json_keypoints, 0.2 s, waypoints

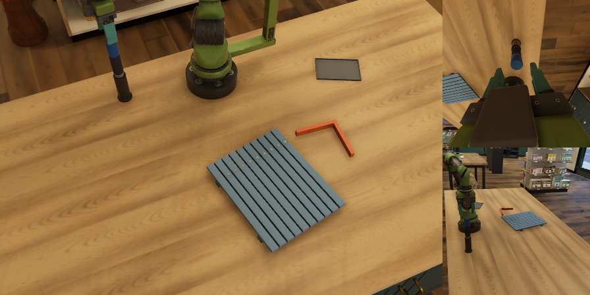R -43 -289 274, 0 -1 -100, -99 -12 0, 58. Camera 1026 -385 1171, -53 22 -82, 38 92 -1
{"arm": {"points": [-43.1, -287.8, 394.0, -4.0, -284.8, 274.1, -81.5, -293.8, 274.0]}}

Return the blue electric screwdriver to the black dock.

{"done": true}
